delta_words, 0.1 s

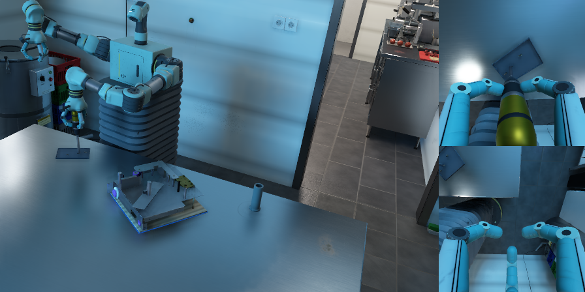R -821 677 2049, 1 100 0, -65 0 76, 36, tips 0 -26 133, 23 13 133, -22 13 133. L -556 881 1769, 0 100 -3, -99 -1 -12, 28, tips 0 23 133, 17 -12 131, -22 -6 131. Base. Camera 1025, 5 46 89, 99 -11 0

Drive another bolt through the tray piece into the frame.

R right 0 open 1t500500500i501500500m500500500 L left 26 up 1 away 7 tipaway 0 close 15t500485492i479515479m521509483 B500500500
